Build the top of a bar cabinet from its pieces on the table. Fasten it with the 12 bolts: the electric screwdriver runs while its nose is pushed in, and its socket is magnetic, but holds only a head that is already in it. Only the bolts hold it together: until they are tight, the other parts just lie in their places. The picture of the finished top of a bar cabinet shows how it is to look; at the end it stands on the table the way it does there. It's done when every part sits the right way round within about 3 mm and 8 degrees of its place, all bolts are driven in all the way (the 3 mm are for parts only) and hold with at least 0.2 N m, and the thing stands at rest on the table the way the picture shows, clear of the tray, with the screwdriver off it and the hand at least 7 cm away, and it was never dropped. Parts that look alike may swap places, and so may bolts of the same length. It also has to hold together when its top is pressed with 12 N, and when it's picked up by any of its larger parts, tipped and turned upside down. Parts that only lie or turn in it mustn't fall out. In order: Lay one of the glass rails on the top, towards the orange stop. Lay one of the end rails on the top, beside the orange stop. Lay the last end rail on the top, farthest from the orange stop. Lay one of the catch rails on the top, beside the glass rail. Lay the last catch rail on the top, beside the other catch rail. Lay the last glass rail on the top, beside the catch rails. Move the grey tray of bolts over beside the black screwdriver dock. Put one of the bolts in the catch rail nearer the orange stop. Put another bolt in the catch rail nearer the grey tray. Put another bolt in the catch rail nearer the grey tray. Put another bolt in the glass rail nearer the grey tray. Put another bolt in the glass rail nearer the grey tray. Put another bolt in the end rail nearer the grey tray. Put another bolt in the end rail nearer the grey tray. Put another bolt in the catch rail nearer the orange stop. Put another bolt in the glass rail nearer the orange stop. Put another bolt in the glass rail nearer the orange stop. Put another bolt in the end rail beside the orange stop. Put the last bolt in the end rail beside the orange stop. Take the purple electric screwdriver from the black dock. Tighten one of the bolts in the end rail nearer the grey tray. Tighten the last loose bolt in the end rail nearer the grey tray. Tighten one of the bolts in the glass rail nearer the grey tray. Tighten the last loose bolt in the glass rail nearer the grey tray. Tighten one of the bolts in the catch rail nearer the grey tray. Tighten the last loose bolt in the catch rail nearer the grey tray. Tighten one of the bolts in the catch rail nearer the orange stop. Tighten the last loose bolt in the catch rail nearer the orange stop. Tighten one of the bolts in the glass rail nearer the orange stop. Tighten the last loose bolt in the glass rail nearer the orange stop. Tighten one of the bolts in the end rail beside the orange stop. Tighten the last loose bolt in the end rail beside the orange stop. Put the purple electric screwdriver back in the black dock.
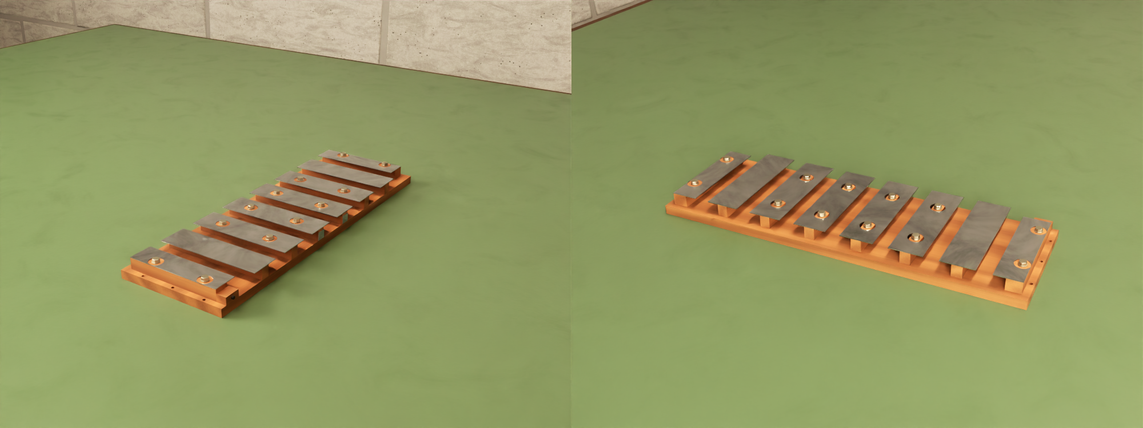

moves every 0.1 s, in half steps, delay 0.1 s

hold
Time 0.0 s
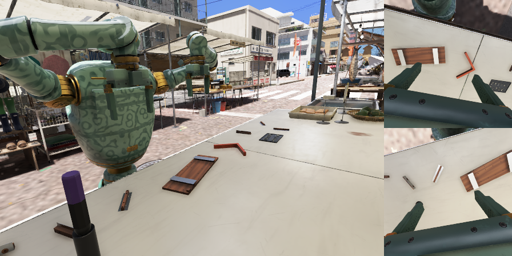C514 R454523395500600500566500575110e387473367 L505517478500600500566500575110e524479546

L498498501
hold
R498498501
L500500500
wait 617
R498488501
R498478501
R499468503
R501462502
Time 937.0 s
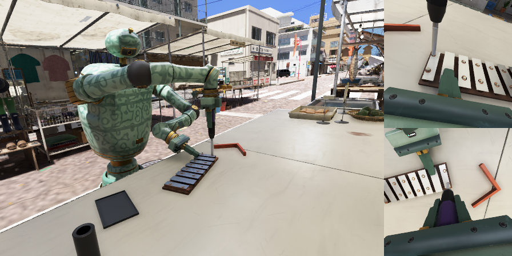C514 R516552464500600499544501590029e455493428 L500583460580547462457499410000e495549542

hold
hold
R502510499
hold
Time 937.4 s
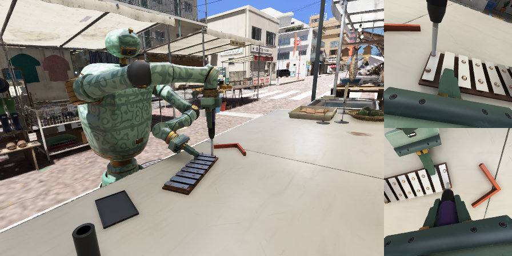C514 R516552464500600499544501590029e455493428 L500583460580547462457499410000e495549542

hold
hold
hold
R502510499
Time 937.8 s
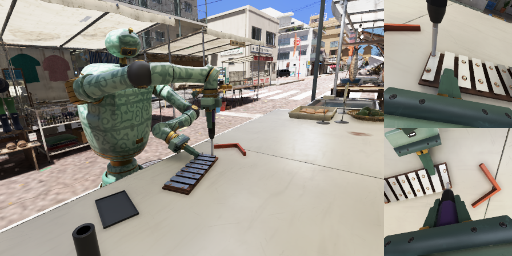C514 R516552464500600499544501590029e455493428 L500583460580547462457499410000e495549542

hold
hold
hold
hold
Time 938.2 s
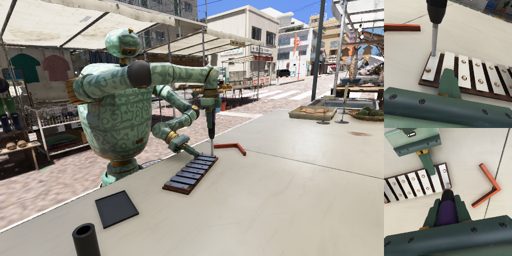C514 R516552464500600499544501590029e455493428 L500583460580547462457499410000e495549542

R502510499
hold
hold
hold
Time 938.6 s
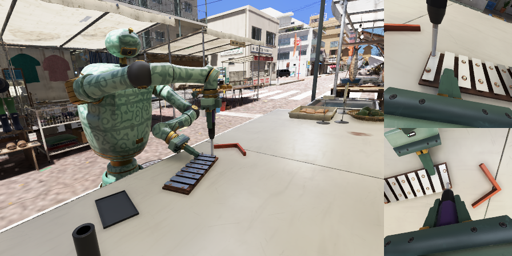C514 R516552464500600499544501590029e455493428 L500583460580547462457499410000e495549542

hold
R502510499
hold
hold
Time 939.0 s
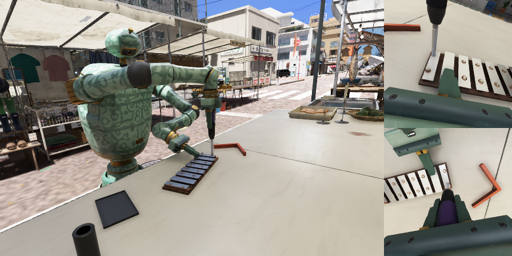C514 R516552464500600499544501590029e455493428 L500583460580547462457499410000e495549542

hold
hold
R502510499
hold
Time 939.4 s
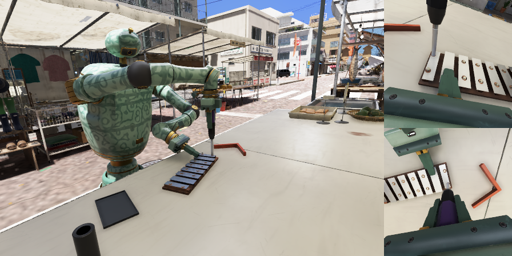C514 R516552464500600499544501590029e455493427 L500583460580547462457499410000e495549542

hold
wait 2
Re501536491
R502508499
R501508497502498499500
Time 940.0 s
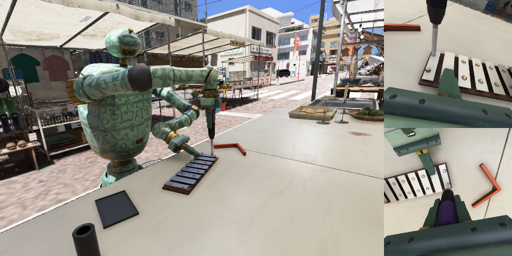C514 R516552464500600499544501590029e455496427 L500583460580547462457499410000e495549542

R502502499502496499500
R503498501500494500500
R503494501
R502486499502496499500
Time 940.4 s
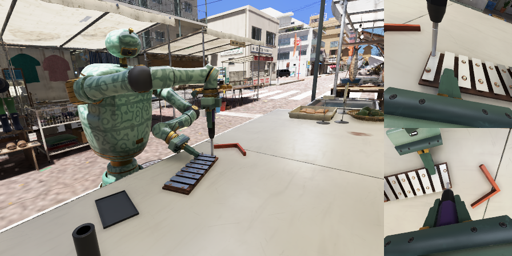C514 R516552464500600499542501591029e455497427 L500583460580547462457499410000e495550542

R494478500502498499500
R485478506500502500500
R477488511500504500500
R467498515501504502500
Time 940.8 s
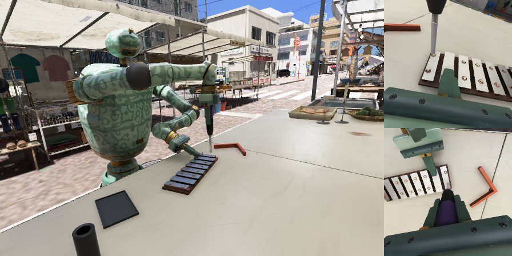C514 R513548466501600499542500591029e453494425 L500583460580547462457499410000e495550542

R469502514501504502500
R478502511500504500500
R490500506
hold
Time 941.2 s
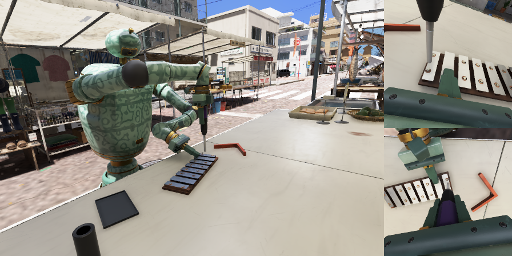C514 R508548469501600499544500590029e452492422 L500583460580547462457499410000e495550542

R502500499501500502500
hold
hold
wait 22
R497498499
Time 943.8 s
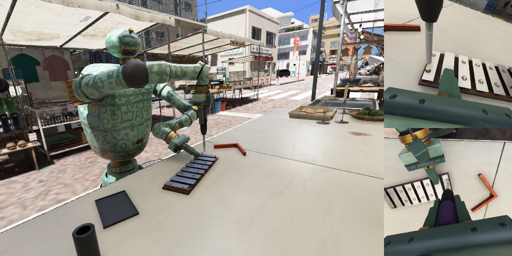C514 R508548469500600500544500590029e452492422 L500583460580547462457499410000e495550542

R494500500
R491500504
R491502504
R494500500
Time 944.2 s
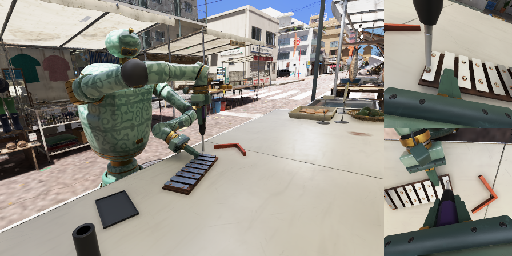C514 R506548469500600499544500590029e452492421 L500583460580547462457499410000e495550542

R496500500
hold
hold
hold
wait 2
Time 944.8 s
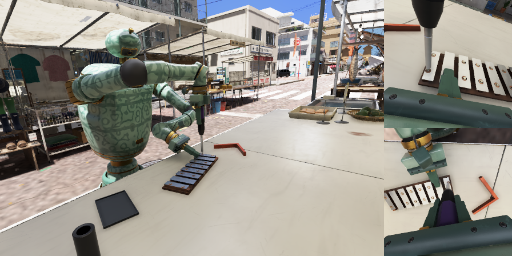C514 R505548469500600500544500590029e451492421 L500583460580547462457499410000e495550542

hold
R502502499
R502508499
R502510499
R502508499
R502510499
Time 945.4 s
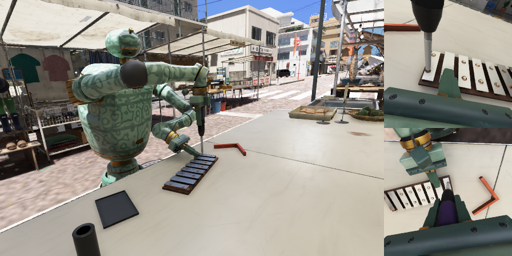C514 R505550470500600500544500590029e451493421 L500583460580547462457499410000e495549542

hold
hold
R502506499
hold
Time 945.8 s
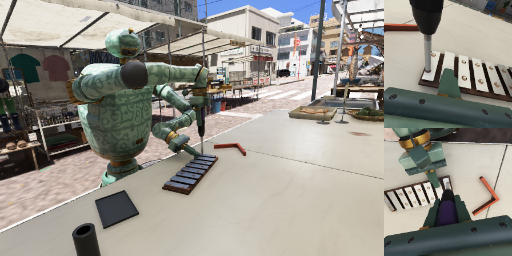C514 R505550470500600499544501590029e452493421 L500583460580547462457499410000e495549542

R502508499
hold
hold
R502508499
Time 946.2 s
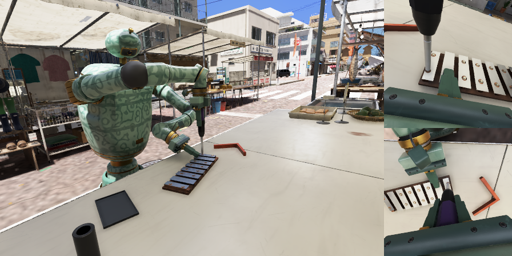C514 R505551470500600499544501590029e452493421 L500583460580547462457499410000e495550542

hold
hold
hold
R501508497
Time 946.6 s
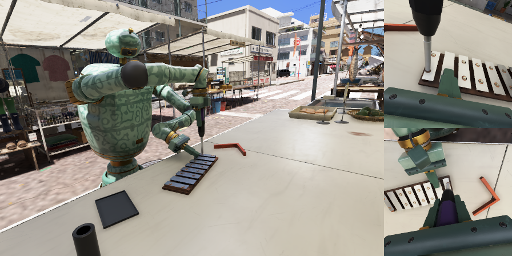C514 R505551470500600499544501590029e452493421 L500583460580547462457499410000e495550542

hold
R502508499
hold
R502508499
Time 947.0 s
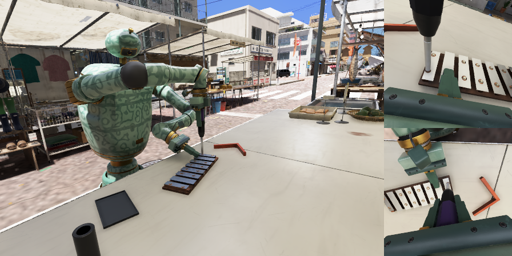C514 R505551470500600499544501590029e452493421 L500583460580547462457499410000e495550542

hold
hold
hold
R502510499
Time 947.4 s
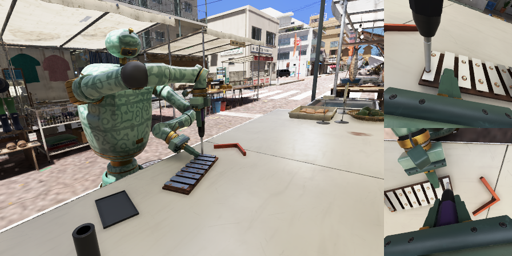C514 R505551470500600499544501590029e452494421 L500583460580547462457499410000e495550542

hold
hold
hold
hold
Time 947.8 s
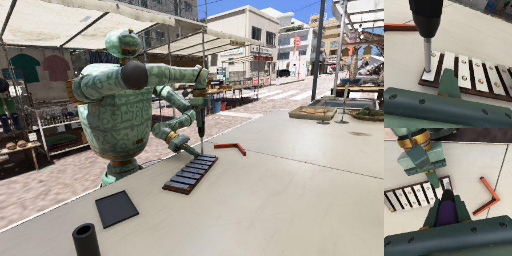C514 R505551470500600499544501590029e452494421 L500583460580547462457499410000e495550542

hold
hold
hold
hold
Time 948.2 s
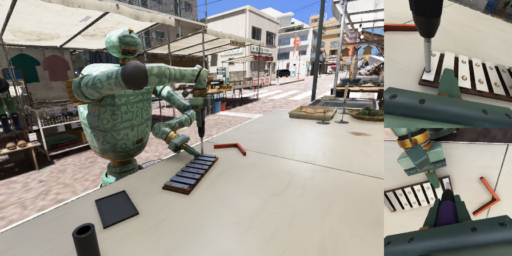C514 R505551470500600499544501590029e452494421 L500583460580547462457499410000e495550542

R501508497
R501510497
hold
R502508499
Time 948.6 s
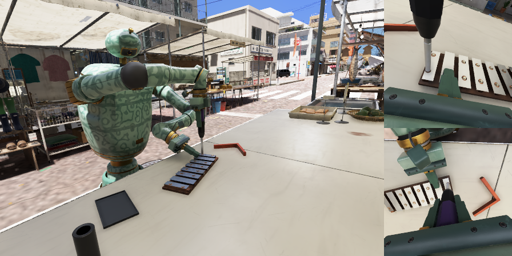C514 R505552470500600499544500590029e452494421 L500583460580547462457499410000e495550542

hold
hold
hold
hold
